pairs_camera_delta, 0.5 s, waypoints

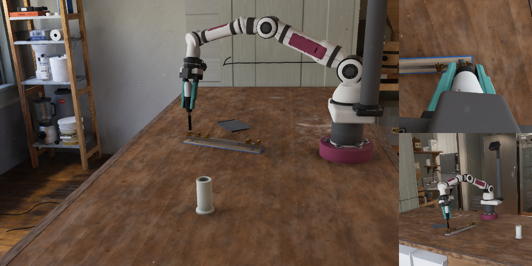R -43 -104 1517, -11 99 10, -81 -15 56, 30. Camera 516, -4 -95 -31

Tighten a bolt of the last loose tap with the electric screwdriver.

position x=+3 y=+7 z=+7 grip=-30
